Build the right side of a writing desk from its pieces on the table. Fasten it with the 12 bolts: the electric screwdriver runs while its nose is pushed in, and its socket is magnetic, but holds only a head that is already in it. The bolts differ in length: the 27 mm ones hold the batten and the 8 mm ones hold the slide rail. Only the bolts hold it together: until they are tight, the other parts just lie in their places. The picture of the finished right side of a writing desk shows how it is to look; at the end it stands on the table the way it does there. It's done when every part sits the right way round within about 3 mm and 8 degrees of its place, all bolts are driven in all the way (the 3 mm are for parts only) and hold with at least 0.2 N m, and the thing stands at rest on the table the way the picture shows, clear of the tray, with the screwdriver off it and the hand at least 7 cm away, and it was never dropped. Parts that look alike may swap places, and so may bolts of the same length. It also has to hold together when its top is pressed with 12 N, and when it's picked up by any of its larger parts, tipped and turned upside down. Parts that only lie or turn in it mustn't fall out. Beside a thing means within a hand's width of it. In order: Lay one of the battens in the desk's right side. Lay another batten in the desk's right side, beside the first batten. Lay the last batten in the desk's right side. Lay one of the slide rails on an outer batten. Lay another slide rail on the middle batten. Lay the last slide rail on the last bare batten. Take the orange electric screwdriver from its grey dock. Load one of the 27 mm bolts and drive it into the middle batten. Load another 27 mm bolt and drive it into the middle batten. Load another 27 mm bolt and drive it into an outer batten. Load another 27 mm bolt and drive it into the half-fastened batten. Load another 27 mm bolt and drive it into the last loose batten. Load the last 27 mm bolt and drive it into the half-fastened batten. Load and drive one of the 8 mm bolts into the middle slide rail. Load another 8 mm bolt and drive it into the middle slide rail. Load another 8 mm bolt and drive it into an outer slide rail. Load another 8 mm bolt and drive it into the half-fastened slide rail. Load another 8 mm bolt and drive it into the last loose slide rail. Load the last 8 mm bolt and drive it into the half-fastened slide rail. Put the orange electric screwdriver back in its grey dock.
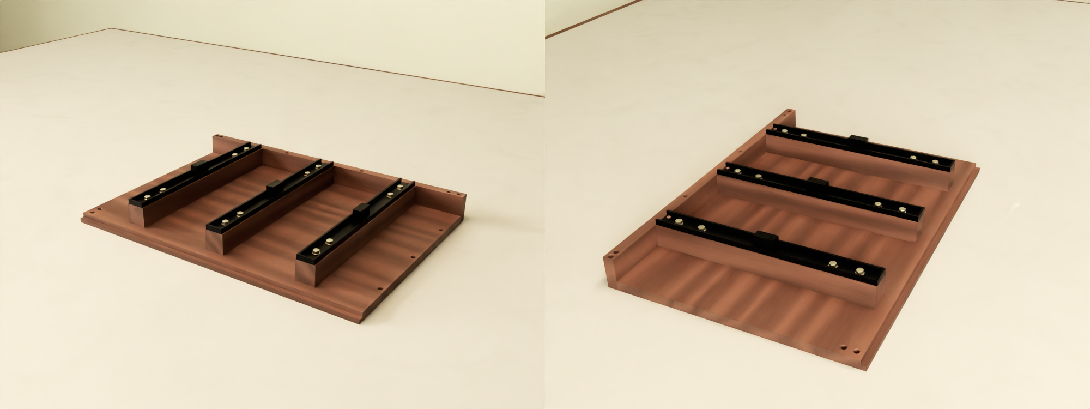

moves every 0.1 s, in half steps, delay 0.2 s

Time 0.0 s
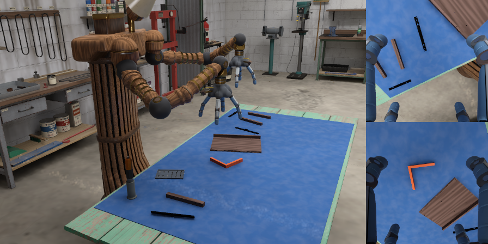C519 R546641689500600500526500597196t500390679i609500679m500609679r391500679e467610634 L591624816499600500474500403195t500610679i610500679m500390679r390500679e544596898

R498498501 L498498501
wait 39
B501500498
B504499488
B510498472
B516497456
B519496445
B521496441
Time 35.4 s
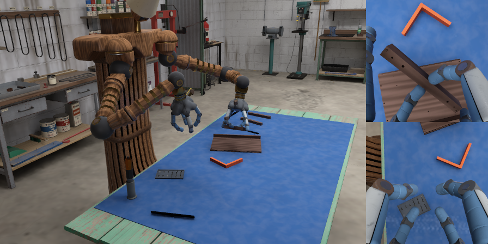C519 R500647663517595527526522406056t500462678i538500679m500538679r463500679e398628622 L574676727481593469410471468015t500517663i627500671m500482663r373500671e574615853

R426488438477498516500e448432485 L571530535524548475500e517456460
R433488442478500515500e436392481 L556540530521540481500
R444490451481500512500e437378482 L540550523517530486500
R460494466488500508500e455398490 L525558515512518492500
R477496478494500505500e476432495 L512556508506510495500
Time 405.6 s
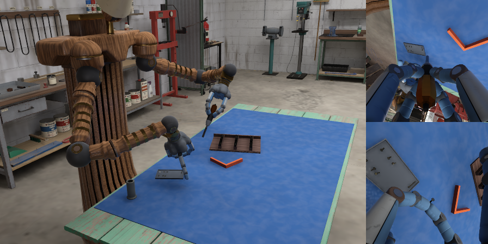C519 R494684651520582554598479495000t500494662i629500671m500507662r369500670e383644579 L536643703458575449566564539025t500521680i522500678m500477679r479500678e526620831

R500500497511520512500i502500499r493500495 L450522443476514498500t503473483
Ri504500498 L452528454487506498500t503473483
R499498501i504500498r494500496 L458528466493502498500t503473483
L467524476t503473483i469501480
R499498501500500500500i502500499 L482514487t503473483e499508493
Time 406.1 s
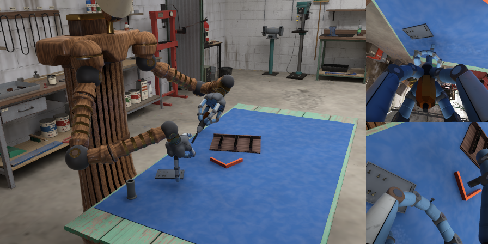C519 R495684650522577560594500465000t500494662i625500673m500507662r370500670e380649583 L524647684449562440574567507025t500521679i522500678m500477679r479500678e524636818

Rr498500498 L492504497500500500500t503473483
Lt503473483r529500482
Rr501500500 L499496501t503473483
Rr504500502 Lt503473483
Rr505500503 Lt503473483
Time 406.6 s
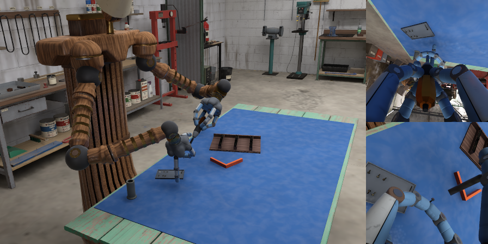C519 R495684650522577560594500465000t500494662i629500671m500507662r365500667e380649583 L518652679449561439574567505024t500521679i522500678m500477679r479500678e523639817

Rr505500503 Lt503473483m499537475
Lt503473483
Lt503473483
Lt503473483
Lt503473483
Lt503473483
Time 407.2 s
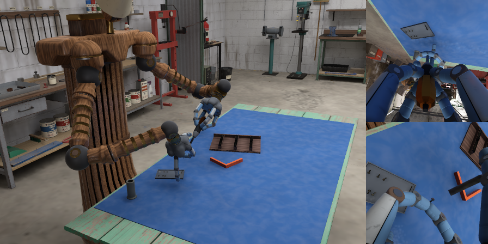C519 R495684650522577560594500465000t500494662i629500671m500507662r371500670e380649583 L519651679449561439574567505024t500521679i522500678m500477679r479500678e523639817

Lt503473483
Lt503473483
Lt503473483
Lt503473483
Lt503473483
Lt503473483i469500480
Lt503473483r529501482
Lt503473483
Lt503473483i469501480m499537475
Lt503473483r529500482
Lt503473483
Lt503473483
Lt503473483
R500496500 Lt503473483
R504490504 Lt503473483
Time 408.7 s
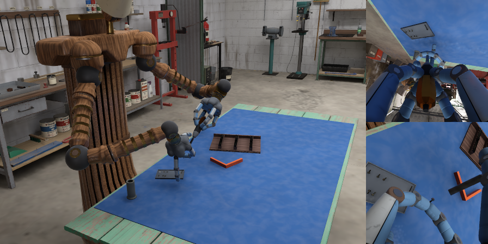C519 R495684650522577560594500465000t500494662i629500671m500507662r371500670e380649583 L519651679449561439574567505024t500521679i522500678m500477679r478500678e523639817

R508484509 Lt503473483
R511480512 Lt503473483
R512480513 Lt503473483
R509486513 Lt503473483
R504490510 Lt503473483
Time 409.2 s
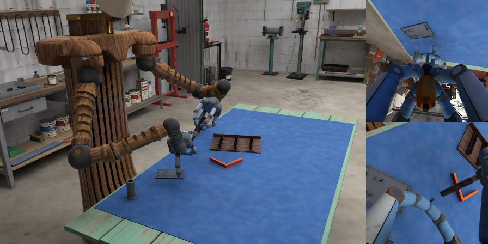C519 R497681652522577560594500465000t500494662i629500671m500507662r371500670e383648582 L519651679449561439574567505024t500521679i522500678m500477679r478500678e523639817

Lt503473483
Lt503473483
Lt503473483
Lt503473483r529499482
Lt503473483
Lt503473483
R499498501 Lt503473483
R498494504 Lt503473483
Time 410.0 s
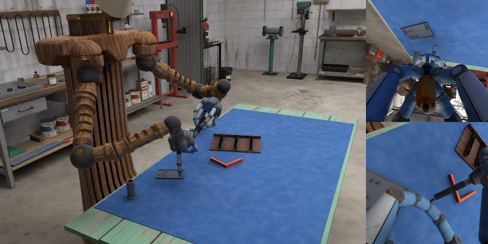C519 R499679654522577560594500465000t500494662i629500671m500507662r371500670e386647582 L519651679449561439574567505025t500521679i522500678m500477679r478500678e523639817

R498492507 Lt503473483
R498494507 Lt503473483
R498496507 Lt503473483
R498496507 Lt503473483
R500496506 Lt503473483i469502480
R501494507e507494496 Lt503473483
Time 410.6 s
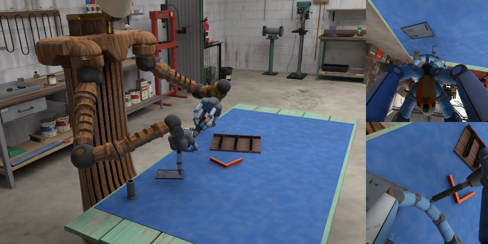C519 R499678655522577560594500465000t500494662i629500671m500507662r371500670e386647582 L519651680449561439574567505024t500521679i522500678m500477679r478500678e523639817

R504492507 L499498501499500499500t503473483
R503492506 L497498500496504496500t503473483m500537475
L497498500492510491500t503473483
Rm501496497 L497498500484522480500t503473483
L496498498474532469500t503473483
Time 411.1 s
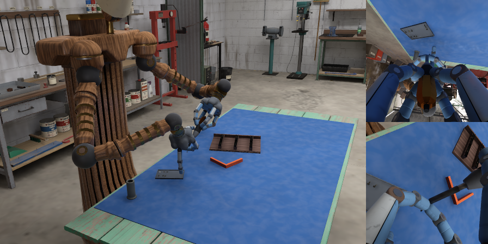C519 R500676656522577560594500465000t500493662i629500671m500507662r371500670e388646581 L519651680449561439575566503024t500521679i522500678m500477679r478500678e523639817

L496498498469538463500t503473483e502506487
R500498503 L496498498469540461500t503473483
L496498498469540461500t503473483
L496498498476532468500t503473483
R499496501 L496500498497504497500t503473483
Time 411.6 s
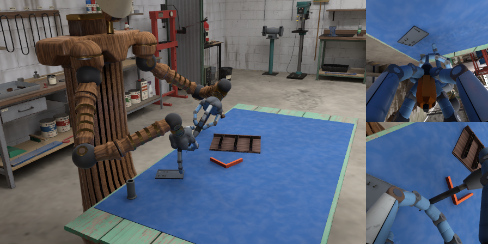C519 R500676656522577560594500465000t500493662i629500671m500507662r371500670e388646581 L519651680449562440586539466024t500521679i522500678m500477679r479500678e522641815

L494500500519476523500t503473483e504494502
L494500500528462537500t503473483i469501480
L494500500526466534500t503473483m499537475
L496500498505492509500t503473483e504496499
R500498503 L496500498485520481500t503473483
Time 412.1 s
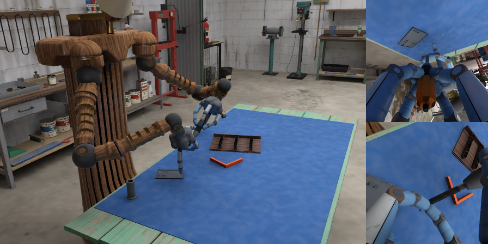C519 R500676656522577560594500465000t500493662i629500671m500507662r371500670e388646581 L519651680449562440586542470024t500521679i522500678m500477679r479499678e522641815

L496498498474534466500t503473483
R500496503 L496498498469540461500t503473483
L493498498468542459500t503473483e500506489
L493500498469542461500t503473483
L496500498469540461500t503473483
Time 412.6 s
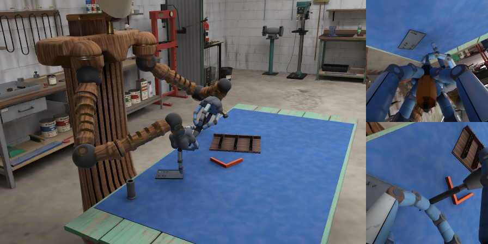C519 R500676656522577560594500465000t500493662i629500671m500507662r371500670e388646581 L519651680449562441585524452024t500521679i522500678m500477679r479500678e522642814

Rt500503498i499500500m501495496r501500501 L496498498473536465500t503473483
R498496504m501496497 L496498498484522480500t503473483e505498493
Lt503473483r529500481
Ri501500499 L494500500t503473483
Rr499500500 Lt503473483
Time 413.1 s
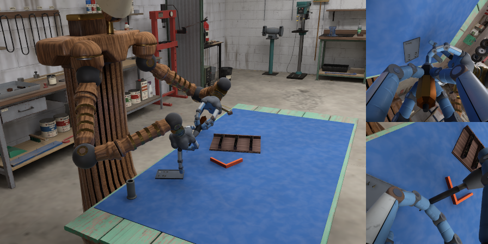C519 R500676657522577560594500465000t500493662i628500671m500507662r371500670e389646581 L519651680449564442566486427024t500521679i522500678m500477679r479500678e522643812

Lt503473483r529500482
L496500498t503473483
Rr499500499 Lt503473483
Ri499500501 Lt503473483
R499498501i497500502r501500500 Lt503473483
Rt500502499m502497498r503500501 Lt503473483
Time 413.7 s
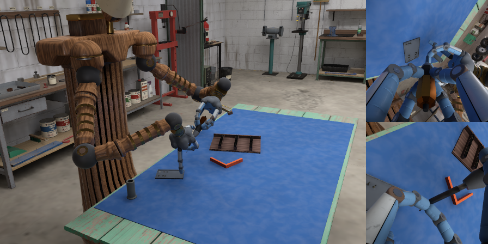C519 R500676657522577560594500465000t500493662i629500670m500507662r371500670e388646581 L519651680449564442565484426024t500521679i522500678m500477679r479500678e522643812

R497500500i499500501 Lt503473483
R494504497i502500499m502498498r499500499 Lt503473483
R489508491i504500497m501498498r496500498 Lt503473483
R484516482t500501499i505500497r495500497 Lt503473483
R480522475i506500496m500498499r495500497 Lt503473483
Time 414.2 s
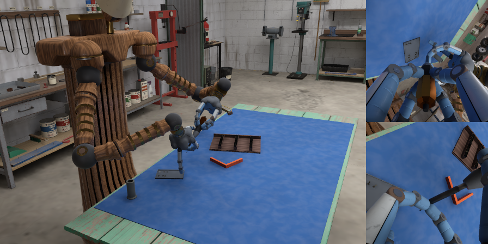C519 R500676656522577560594500465000t500493662i627500672m500507662r373500671e388647582 L519651680449564442565484426024t500521679i522500678m500477679r479500678e522643812

R481526477i505500497r496500497 Lt503473483
R484522482i504500497r496500497 Lt503473483
R489512488r497500498 Lt503473483
R494504497i502500498m500499499 Lt503473483
Ri502500499r498500499 Lt503473483
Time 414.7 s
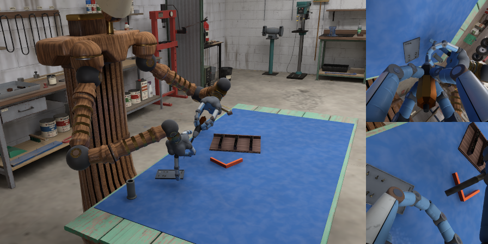C519 R496683651523576560594500465000t500493662i634500667m501508663r366500667e380649583 L519651679449564442565484426024t500521679i522500678m500477679r479500678e522643812

Rt500501500 Lt503473483
Lt503473483
Lt503473483
Lt503473483i469500481
Ri500500499 L499496501504494504500t503473483
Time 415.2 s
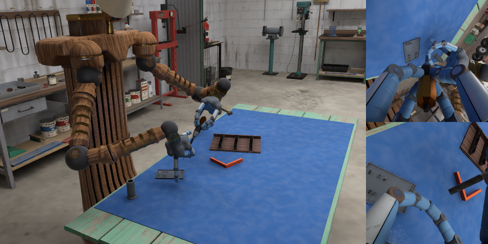C519 R495683650522577560594500465000t500494663i637500665m501508663r363500665e380649583 L519651679449564442565484426024t500521679i522500678m500477679r479500678e522643812

Rr499500499 L499496501511484515500t503473483
Ri501500499 L499498501520472528500t503473483
L500498503531458539500t503473483e503492506
L500498503538450547500t503473483
L499498501538448550500t503473483e504490507
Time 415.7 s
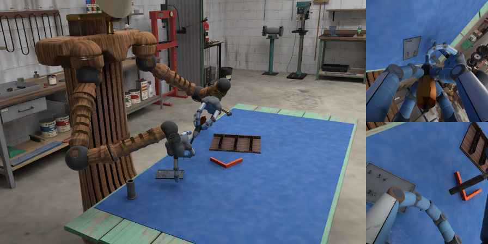C519 R495683650522577560594500465000t500494663i637500664m501508663r362500664e380649583 L519651679449563441575499434024t500521679i522500678m500477679r479500678e522643813

L499498501539448551500t503473483
L499498501539450551500t503473483
L499498501531458542500t503473483e503492506
L497498503521470529500t503473483
L497498503513484518500t503473483
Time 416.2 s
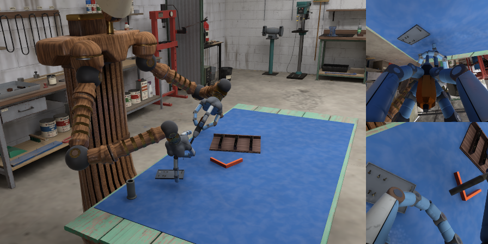C519 R495683650522577560594500465000t500494663i638500664m501508663r362500664e380649583 L519651679449561440583555485024t500521679i522500678m500477679r479500678e522641815

L499498501505494506500t503473483
L499498501t503473483
Lt503473483
Lt503473483
Lt503473483
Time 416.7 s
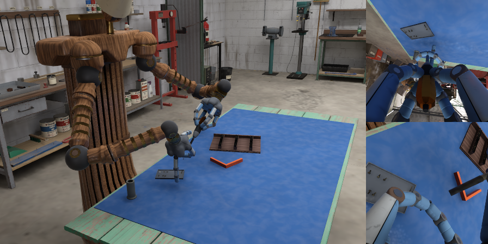C519 R495683650522577560594500465000t500494663i638500664m501508663r362500664e380649583 L519652679449561439574567505024t500521679i522500678m500477679r478500678e523639816

Lt503473483
Lt503473483
Rm499498499 Lt503473483
Lt503473483
Lt503473483
Rm500498498 Lt503473483
Lt503473483
Lt503473483
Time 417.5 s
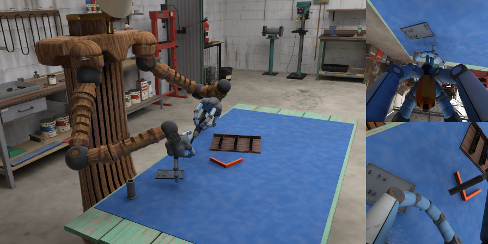C519 R495683650522577560594500465000t500494663i638500664m500508663r362500664e380649583 L519652680449561439575567504024t500521679i522500678m500477679r478500678e523639816

Lt503473483
Lt503473483
Lt503473483
Lt503473483i469501481
Lt503473483i469501480
Lt503473483
Lt503473483
Lt503473483
Lt503473483
Lt503473483
Lt503473483
L499500499500500503500t503473483
L496504496498500504500t503473483
L495504494497500503500t503473483
L496502496t503473483
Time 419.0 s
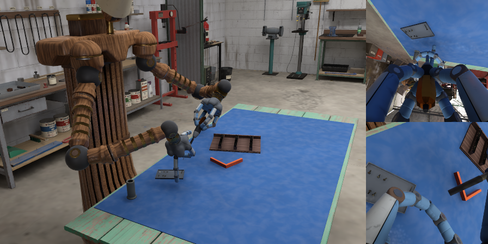C519 R495683650522577560594500465000t500494663i638500664m500508663r362500664e380649583 L519652679449561439574567504024t500521679i522500678m500477679r479500678e523640816

Lt503473483
Lt503473483
L499496501t503473483
Lt503473483
Lt503473483
Lt503473483
Lt503473483
Lt503473483
Lt503473483
Lt503473483
Lt503473483
Lt503473483
Lt503473483
Lt503473483
Lt503473483
Lt503473483
Lt503473483
Lt503473483
Lt503473483
Lt503473483
Lt503473483
Lt503473483
Lt503473483
R499496501t500501499m500496497 Lt503473483
R503490506t500502498i497500503m500494496r503500503 Lt503473483
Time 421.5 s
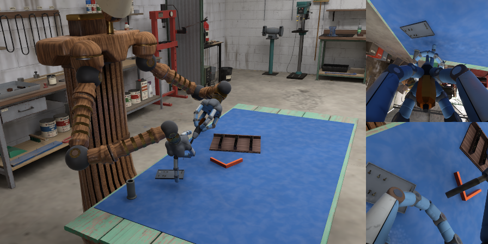C519 R495683650522577560594500465000t500494663i638500664m500508663r362500664e380649583 L518653678448559439573568504024t500521679i522500678m500477679r478500678e522641815

R508482512i494500504r506500504 Lt503473483
R511478512i493500505e522488491 Lt503473483
R511478512t500503498i496500503r502500501 Lt503473483
R508482512i497500502r503500502 Lt503473483
R504488510 Lt503473483
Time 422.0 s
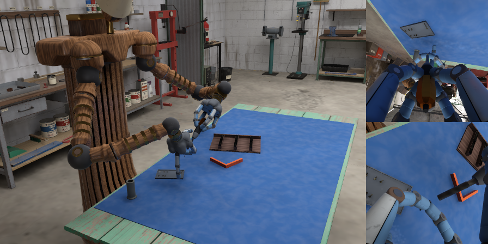C519 R497680652522577560594500465000t500493663i633500668m500507663r367500668e383648582 L518653678448559439573568504024t500521679i522500678m500477679r479500678e522641815

Lt503473483
R499496501r502500501 Lt503473483
Lt503473483
Lt503473483
Ri499500500 Lt503473483
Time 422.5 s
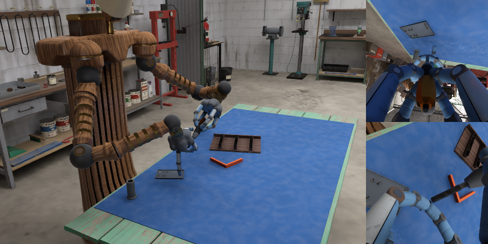C519 R498677654522577560594500465000t500494663i629500670m500507662r370500670e386647581 L518653678448559439573568504024t500521679i522500678m500477679r479500678e522641815

Lt503473483
Lt503473483
R500498503 Lt503473483
R501496507 Lt503473483
R501496507 Lt503473483
R500496506 Lt503473483
L499498501497504497500t503473483
R500498503 L497498500493508493500t503473483
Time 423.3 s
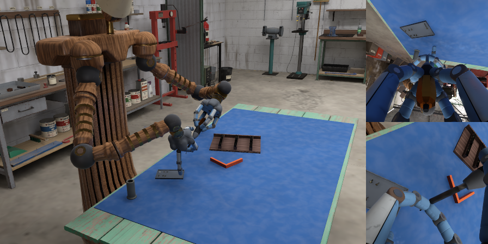C519 R499677654522577560594500465000t500494663i628500670m500507663r371500670e386647581 L518653678448559439573568504024t500521679i522500678m500477679r479500678e522641815

L496498498485518481500t503473483
R497498503 L496498498474530469500t503473483e502504490
L496498498470538465500t503473483
L496498498469538463500t503473483
L496498498468538462500t503473483
